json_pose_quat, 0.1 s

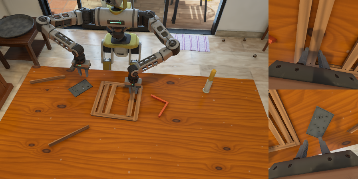R 385 -199 123, 0 0 -100, -12 -99 0, 36. L 431 145 23, 0 0 -100, -7 -100 0, 31. Base. Camera 1367 229 1171, -64 -5 -77, -8 100 0
{"right": {"position": [0.385, -0.199, 0.123], "rotation": [0.000, 0.998, -0.059, 0.000], "gripper": 0.036}, "left": {"position": [0.431, 0.145, 0.023], "rotation": [0.002, 0.999, -0.034, 0.001], "gripper": 0.031}, "base": [0.000, 0.000, 0.000]}

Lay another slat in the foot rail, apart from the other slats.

{"right": {"position": [0.386, -0.199, 0.123]}, "left": {"position": [0.431, 0.144, 0.020], "rotation": [0.002, 0.999, -0.034, -0.001], "gripper": 0.000}}
